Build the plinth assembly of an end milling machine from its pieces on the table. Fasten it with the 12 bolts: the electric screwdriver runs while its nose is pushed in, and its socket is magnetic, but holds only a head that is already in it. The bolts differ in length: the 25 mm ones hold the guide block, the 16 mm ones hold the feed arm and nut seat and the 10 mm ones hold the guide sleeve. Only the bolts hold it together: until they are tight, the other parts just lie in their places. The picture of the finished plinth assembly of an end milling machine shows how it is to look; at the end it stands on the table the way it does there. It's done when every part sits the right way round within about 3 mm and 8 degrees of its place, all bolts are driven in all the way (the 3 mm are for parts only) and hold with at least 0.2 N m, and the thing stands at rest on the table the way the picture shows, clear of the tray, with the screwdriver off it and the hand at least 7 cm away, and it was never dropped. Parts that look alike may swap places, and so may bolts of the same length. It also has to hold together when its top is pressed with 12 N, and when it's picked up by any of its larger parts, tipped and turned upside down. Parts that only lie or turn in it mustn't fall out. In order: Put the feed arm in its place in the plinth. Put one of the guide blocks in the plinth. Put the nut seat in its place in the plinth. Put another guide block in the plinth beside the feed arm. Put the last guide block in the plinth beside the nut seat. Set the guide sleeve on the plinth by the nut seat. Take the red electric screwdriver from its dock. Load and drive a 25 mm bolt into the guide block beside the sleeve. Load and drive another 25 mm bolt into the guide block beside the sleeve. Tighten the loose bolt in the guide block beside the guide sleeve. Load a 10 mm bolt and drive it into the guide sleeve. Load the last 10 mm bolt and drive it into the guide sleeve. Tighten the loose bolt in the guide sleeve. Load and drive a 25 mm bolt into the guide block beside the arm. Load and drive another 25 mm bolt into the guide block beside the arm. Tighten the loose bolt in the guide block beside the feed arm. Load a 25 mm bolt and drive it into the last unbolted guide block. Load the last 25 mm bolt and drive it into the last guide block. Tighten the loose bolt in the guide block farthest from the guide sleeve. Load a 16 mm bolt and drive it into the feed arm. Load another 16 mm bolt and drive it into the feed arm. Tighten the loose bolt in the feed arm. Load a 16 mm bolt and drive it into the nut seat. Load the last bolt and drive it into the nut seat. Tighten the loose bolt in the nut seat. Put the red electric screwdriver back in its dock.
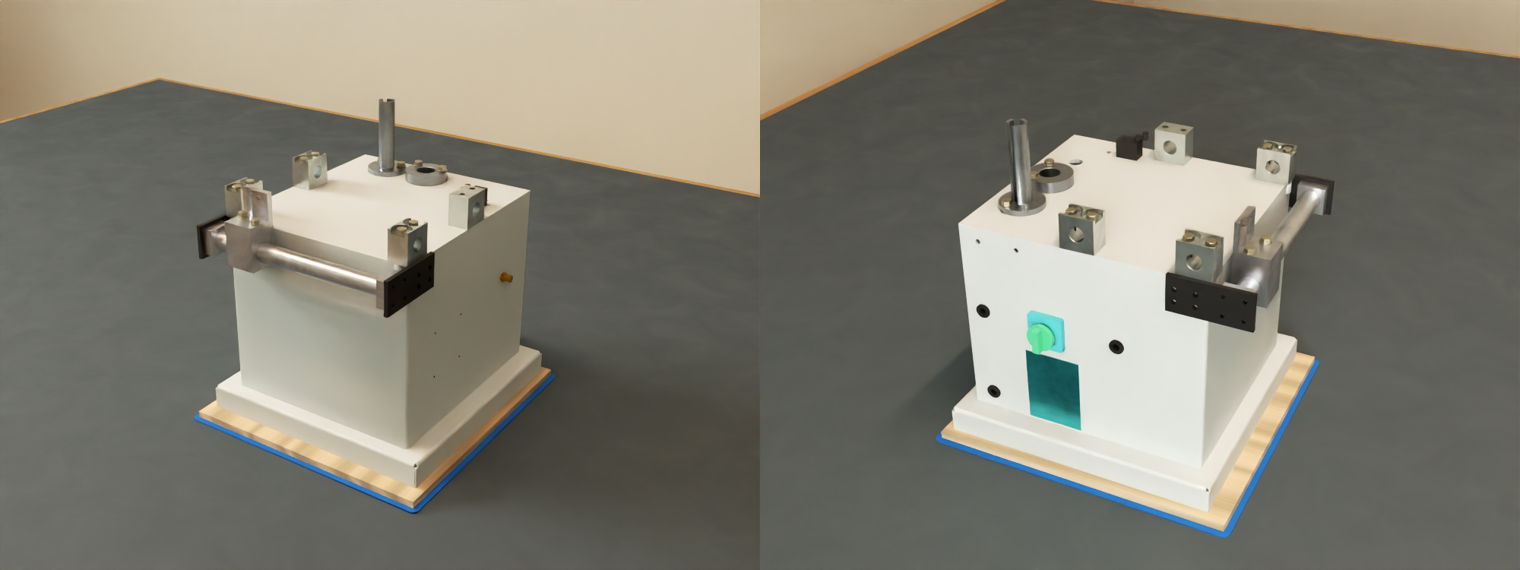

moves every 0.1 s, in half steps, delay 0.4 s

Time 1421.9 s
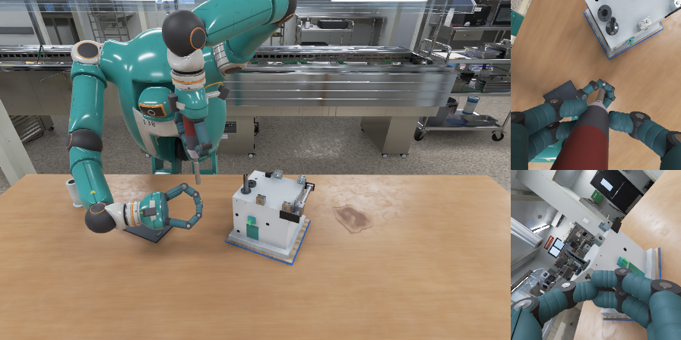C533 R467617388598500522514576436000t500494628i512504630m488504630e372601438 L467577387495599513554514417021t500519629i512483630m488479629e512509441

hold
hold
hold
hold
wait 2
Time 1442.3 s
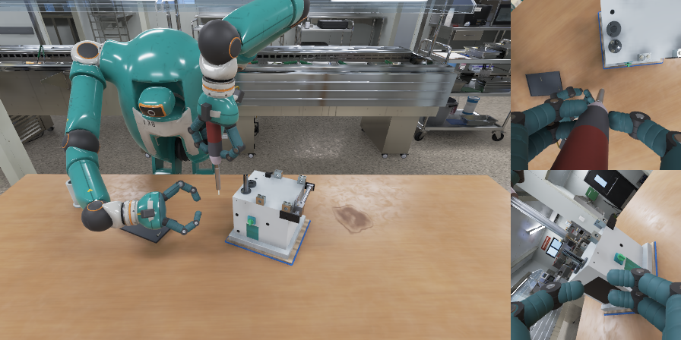C533 R465617388597505522509580440024t500479630i512520631m488521631e369601438 L484578387490599511580514442021t500519629i512483630m488479629e524510448

R453524538553510561500t500513493i500490495m500491495e427456481 L603508496502522499500
R452520537552518564500t500510495i500492496m500492496 L599508494500524500500t500488492e516516506
R451540542553524565500t500506498i500494498m500494498 L593528498502522499500
R455508533544528562500t500490507i500504505m500503505 L567506499497516499500
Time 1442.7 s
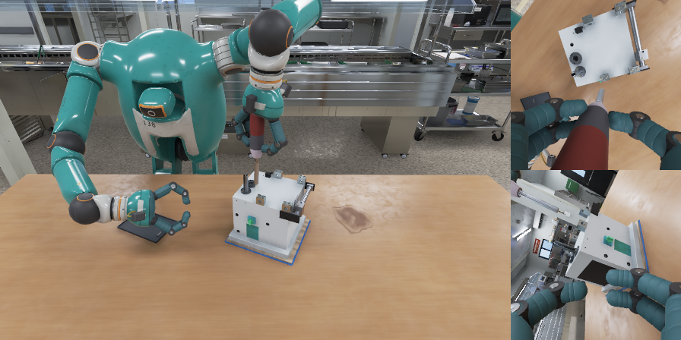C533 R456622391594525523486591460014t500486627i512517629m488517629e354599437 L507576387493599513569514429021t500519629i512483630m488479629e531514452

R455524540543532565500 L541526504502510499500
R456524539539538565500 L515530504
R457520536533542564500 L498528504
R457524536529548565500 L492522503499500498500
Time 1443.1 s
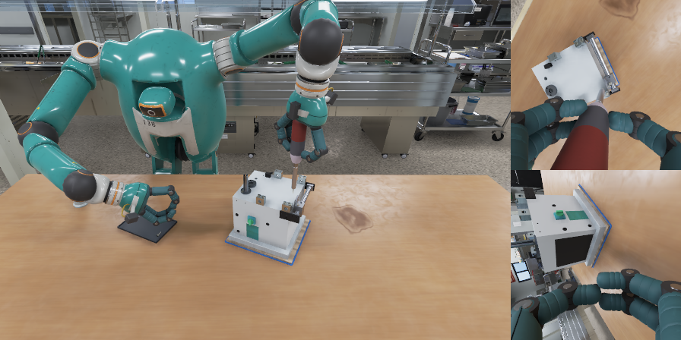C533 R445627399579556525442581499000t500497623i512508625m488509625e341587432 L527578386494599514556514419021t500519628i512483630m488479629e534518453

R456526539523550564500m500501500 L494512502
R456524539518554563500 L497504502
R458524538514554560500
R465528531510546551500
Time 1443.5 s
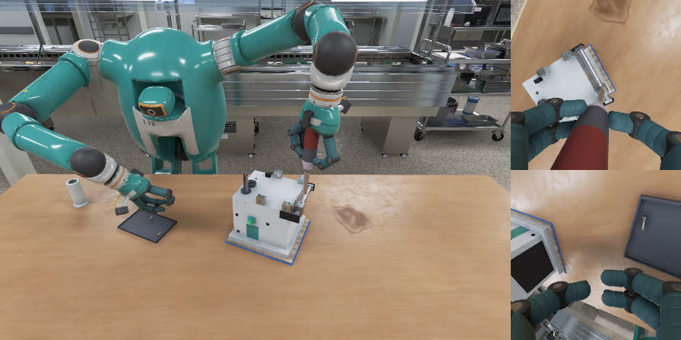C533 R435634408553581524418542539011t500486629i512513631m488513630e339572427 L530585387495599515554515417021t500519628i512483630m488479629e535520453

R472530523504536538500
R484526513501522523500
R494518506
R499510503501502502500
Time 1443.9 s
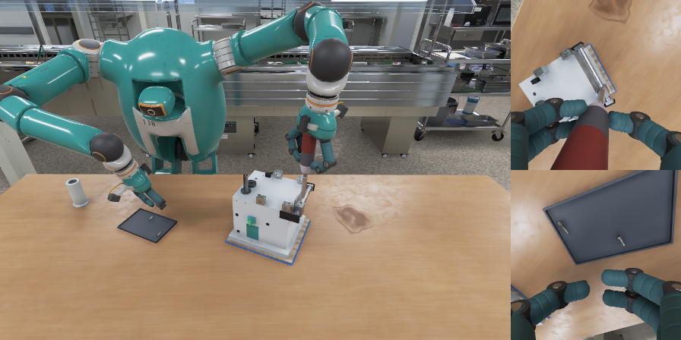C533 R425639416522595521431500572011t500485629i512514631m488514630e344563424 L529586387496599514554514417021t500519628i512483630m488479629e536520453

Lt500488493
hold
hold
hold
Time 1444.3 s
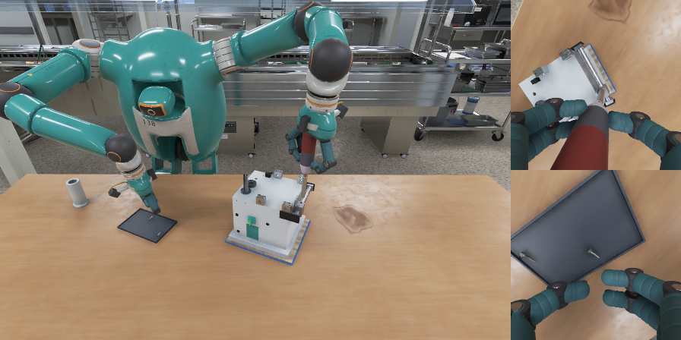C533 R422645418511597520442490581012t500485629i512514631m488514630e347564424 L529586387496599514554514417021t500519628i512483630m488479629e536520453

hold
hold
hold
hold
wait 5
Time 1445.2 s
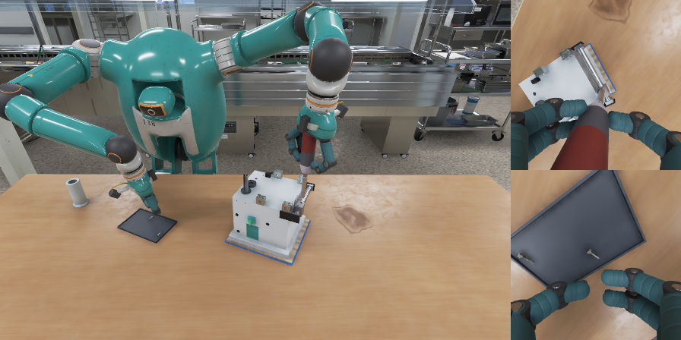C533 R422645418511597520442490581012t500485629i512514631m488514630e347564424 L529586387496599514554514417021t500519629i512483630m488479629e536520453

hold
hold
hold
hold
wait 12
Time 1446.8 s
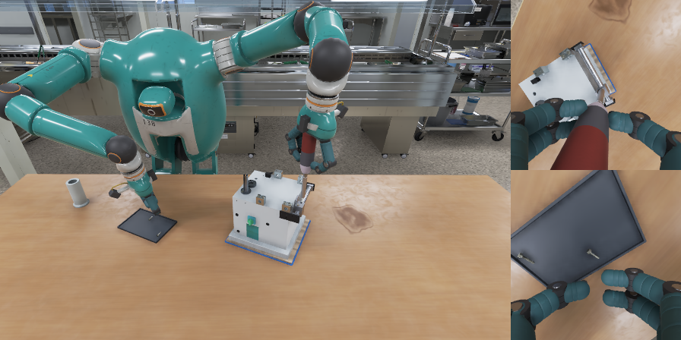C533 R422645418511597520442490581012t500485629i512514631m488514630e347564424 L529586387496599514554514417021t500519628i512483630m488479629e536520453

hold
hold
hold
hold
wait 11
